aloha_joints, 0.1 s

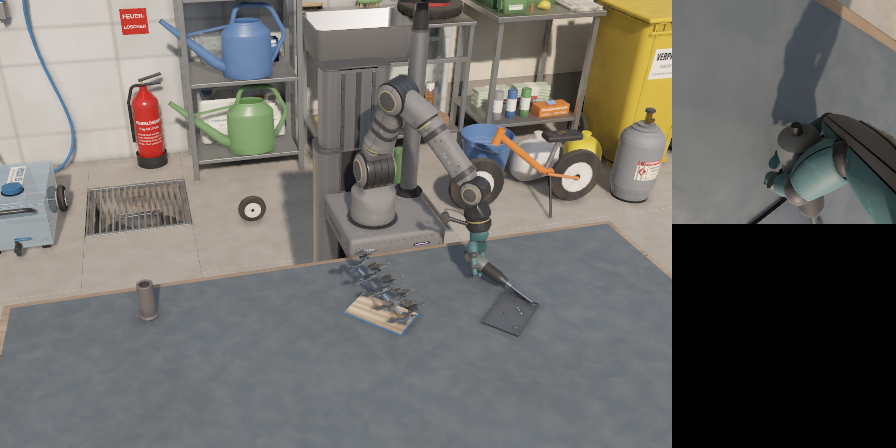R joints -5 13 27 122 -13 32 -104, 416 164 802, 66 -27 -70, -50 54 -68, 2, tips 13 29 103, 18 45 104, 3 42 103. Torso joints 430. Base. Camera 1742 -602 1843, -82 24 -52, 27 96 1
[-0.080, 0.233, 0.466, 2.127, -0.226, 0.559, -1.816, 0.02, 0.013, 0.029, 0.103, 0.018, 0.045, 0.104, 0.003, 0.042, 0.103, 0.430, 0.000, 0.000, 0.000]

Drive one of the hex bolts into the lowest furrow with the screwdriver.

[-0.083, 0.239, 0.465, 2.132, -0.230, 0.546, -1.809, 0.00, 0.014, 0.032, 0.102, 0.017, 0.042, 0.103, 0.004, 0.039, 0.101, 0.430, 0.000, 0.000, 0.000]
